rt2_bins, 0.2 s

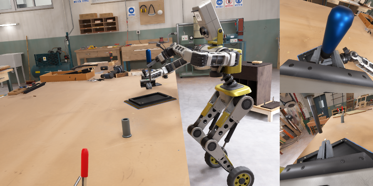R 529 -31 99, 9 99 -12, 100 -9 0, 2. L 523 -26 258, 78 -37 -50, -43 -90 0, 34. Base. Camera 937 1622 521, -19 -95 -26, -97 22 -8

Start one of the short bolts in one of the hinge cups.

0 128 128 128 128 128 128 245 129 128 127 128 128 128 198 128 128 128
